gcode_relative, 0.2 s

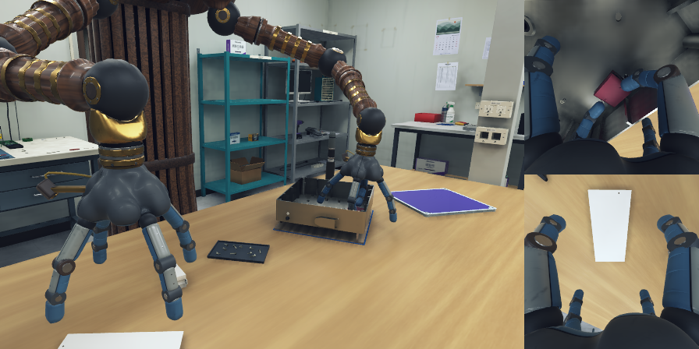R 735 -490 904, 0 0 -100, -5 100 0, 195, tips 0 -110 179, 109 0 179, 0 109 179, -109 0 179. L 683 281 812, -8 -4 -100, -29 96 -1, 48, tips 0 35 164, 117 0 176, 0 -33 163, -117 0 176. Base. Camera 1220 -706 1198, -67 70 -25, 72 70 1

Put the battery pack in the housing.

T2 G91 G1 X1.2 Y1.2 Z16.8 A0.0 B0.0 C0.0 S44.0
T2 M100 (thumb) 0.0 -2.9 -1.5
T2 M100 (index) 26.6 0.0 -15.8
T2 M100 (middle) 0.0 2.7 -2.0
T2 M100 (ring) -26.6 0.0 -15.8
